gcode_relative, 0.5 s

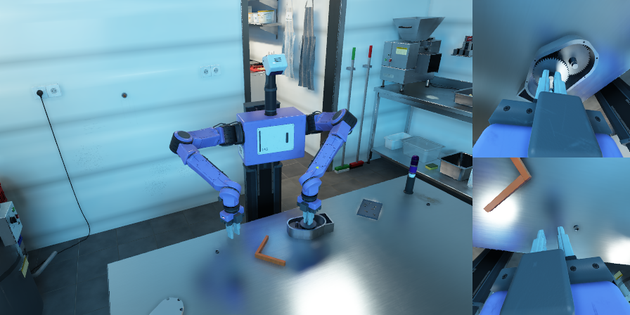R 501 -319 87, 0 1 -100, 49 -87 -1, 26. L 494 27 73, -5 3 -100, -86 -50 2, 11. Base. Camera 1581 -510 964, -88 18 -43, 22 97 -5

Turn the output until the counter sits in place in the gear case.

T2 G91 G1 X-1.7 Y4.0 Z-0.2 A-0.4 B0.1 C8.5 S0.1
